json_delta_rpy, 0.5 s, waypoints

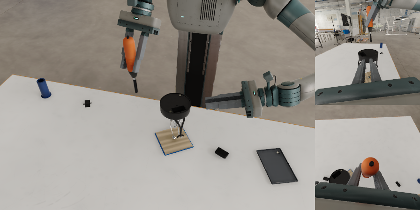R 586 -153 1109, 50 -11 -86, -26 -96 -2, 36. L 550 116 977, 17 -96 -22, -97 -20 11, 16. Base. Camera 1274 126 1626, -71 -19 -68, -26 97 -1

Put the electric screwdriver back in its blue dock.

{"right": {"position": {"x": -32.3, "y": -134.0, "z": -25.5}, "rotation": {"roll": -0.2, "pitch": 2.6, "yaw": -14.3}, "grip": 0.21}, "left": {"position": {"x": 10.3, "y": 39.4, "z": -67.8}, "rotation": {"roll": 36.5, "pitch": 20.8, "yaw": 19.4}, "grip": 0.29}, "base": {"forward": 0.0, "left": -0.1, "turn_left": 0.0}}
